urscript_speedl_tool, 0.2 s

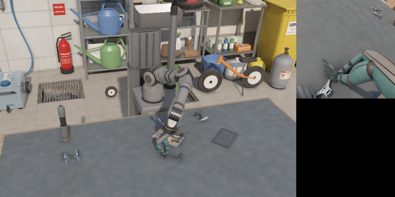R 102 1065 1225, 30 94 -18, -95 31 -2, 0, tips 13 32 105, 17 43 106, 3 44 105. Base. Camera 1843, 1 52 86, 100 -1 0

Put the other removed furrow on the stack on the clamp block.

speedl(in_tool([0.006, -0.005, -0.009, 0.00, 0.00, 0.00]), a=5)
rq_move(255)
set_thumb([0.000, 0.000, 0.000])
set_index([0.000, 0.000, 0.000])
set_middle([0.000, 0.000, 0.000])
set_base([0.000, 0.000, 0.00])
